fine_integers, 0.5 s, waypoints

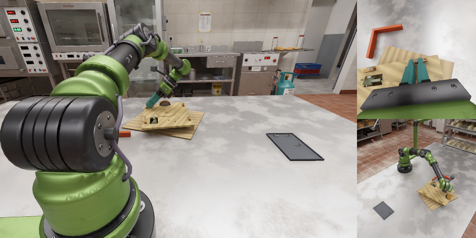R 542 -11 56, -9 69 -72, 99 10 -3, 11. Camera -174 -122 314, 90 -2 -43, -3 -100 -1
54153,-1093,5551,-16711,-18213,-6430,1117

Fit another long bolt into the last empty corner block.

54179,74,6244,-20134,-22163,-1736,1117
